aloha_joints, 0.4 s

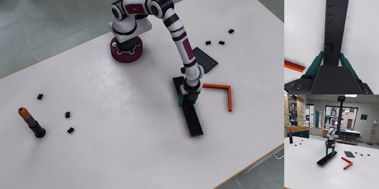R joints -11 48 93 -12 44 17, 436 81 28, 0 0 -100, -32 -95 -1, 55. Camera 888 -409 1184, -44 25 -86, 50 86 -1
[-0.185, 0.831, 1.631, -0.207, 0.776, 0.298, 0.68]

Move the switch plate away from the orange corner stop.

[-0.203, 0.755, 1.812, -0.173, 0.661, 0.345, 0.62]
